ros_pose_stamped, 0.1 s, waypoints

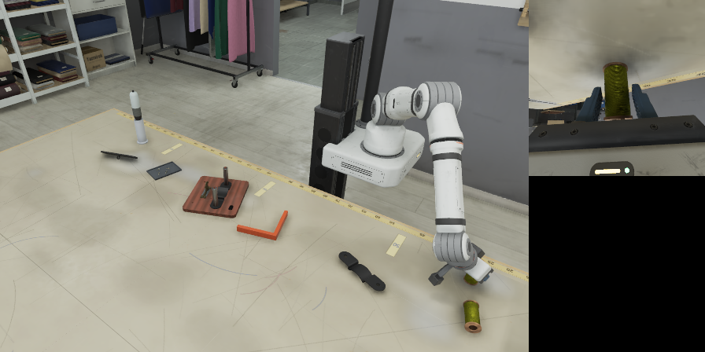R 496 -375 39, 30 64 -71, -90 43 0, 44. Base. Camera 473 -1322 844, -49 67 -55, 80 60 0
pose: {position: {x: 0.4961, y: -0.3746, z: 0.0391}, orientation: {x: -0.495, y: 0.781, z: 0.202, w: 0.323}}
gripper: {position: 0.0438}
base: {forward: 0.0000, left: 0.0000, turn_left: 0.000}

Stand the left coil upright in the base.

pose: {position: {x: 0.4960, y: -0.3749, z: 0.0391}, orientation: {x: -0.495, y: 0.783, z: 0.198, w: 0.321}}
gripper: {position: 0.0000}
base: {forward: 0.0003, left: 0.0000, turn_left: 0.000}
